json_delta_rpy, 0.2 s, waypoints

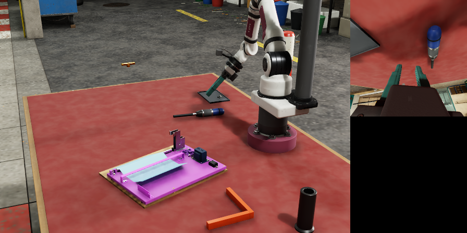R 74 -374 836, 64 -17 -75, 43 89 16, 31. Camera 795 1218 1456, -31 -87 -38, -94 34 -2

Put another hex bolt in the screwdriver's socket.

{"arm": {"position": {"x": -20.3, "y": -24.5, "z": -3.7}, "rotation": {"roll": 5.0, "pitch": 7.5, "yaw": -5.9}, "grip": 0.31}}
